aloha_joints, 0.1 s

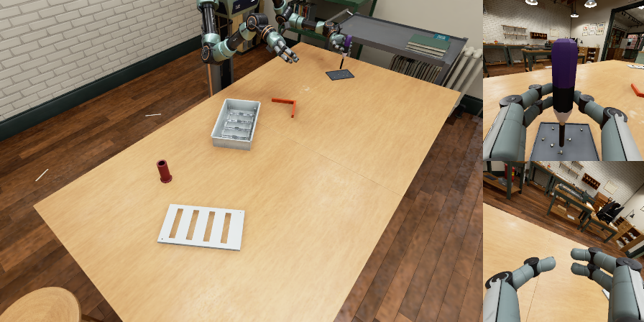R joints 30 29 106 16 -67 74, 701 -399 364, 92 -14 -36, 6 -87 49, 20, tips 0 -19 129, 12 18 131, -12 18 131. L joints 8 29 81 110 -41 5, 640 290 154, 80 -60 -9, -60 -80 -1, 24, tips 0 21 146, 12 -21 146, -12 -20 146. Torso joints 689. Base. Camera 1204 -1319 877, -45 53 -72, 77 64 -1
[0.134, 0.499, 1.418, 1.926, -0.724, 0.088, 0.19, 0.000, 0.021, 0.146, 0.012, -0.021, 0.146, -0.012, -0.020, 0.146, 0.524, 0.510, 1.842, 0.280, -1.161, 1.283, 0.15, 0.000, -0.019, 0.129, 0.012, 0.018, 0.131, -0.012, 0.018, 0.131, 0.689, 0.000, 0.000, 0.000]

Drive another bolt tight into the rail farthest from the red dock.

[0.230, 0.512, 1.277, 1.972, -0.928, 0.020, 0.08, 0.000, -0.004, 0.135, 0.012, -0.005, 0.141, -0.012, -0.001, 0.138, 0.523, 0.512, 1.844, 0.281, -1.161, 1.285, 0.15, 0.000, -0.018, 0.129, 0.012, 0.017, 0.131, -0.012, 0.017, 0.131, 0.689, 0.000, 0.000, 0.000]
